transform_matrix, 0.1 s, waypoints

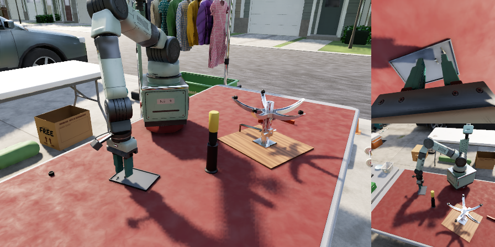R -189 -444 38, 0 -1 -100, -72 70 0, 34. Camera -134 -1239 548, 18 90 -40, 98 -19 1
matrix: -0.698 -0.716 -0.002 -0.189 -0.716 0.698 -0.006 -0.444 0.006 -0.002 -1.000 0.038; gripper: 0.034

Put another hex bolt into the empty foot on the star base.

matrix: -0.495 -0.869 -0.001 -0.193 -0.869 0.495 -0.006 -0.445 0.006 -0.002 -1.000 0.040; gripper: 0.035
